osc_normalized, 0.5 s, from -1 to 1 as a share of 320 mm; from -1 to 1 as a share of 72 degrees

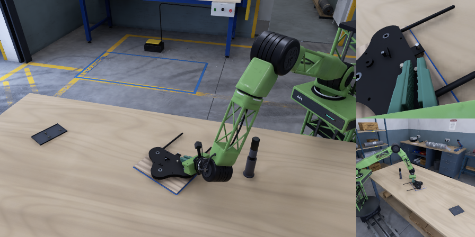R 930 24 39, 16 -88 -45, -98 -18 0, 8. Base. Camera 1335 852 923, -34 -74 -59, -91 42 0

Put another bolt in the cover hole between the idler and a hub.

[-0.001, -0.002, -0.006, 0.001, -0.001, -0.006, 0.55, 0.000, 0.000, 0.000]
